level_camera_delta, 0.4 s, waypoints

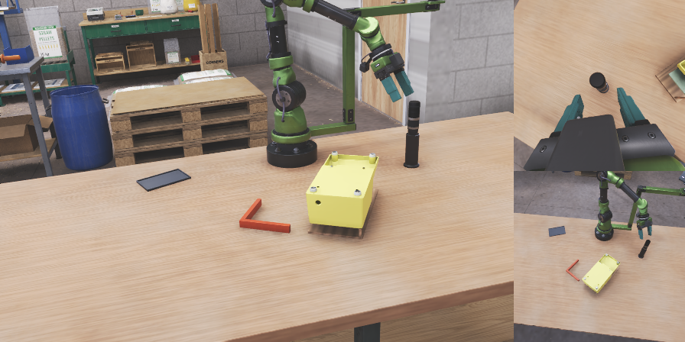R 410 381 1465, 39 85 -35, -69 1 -72, 64. Camera 604, -3 38 93, 100 7 0

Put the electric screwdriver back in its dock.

done
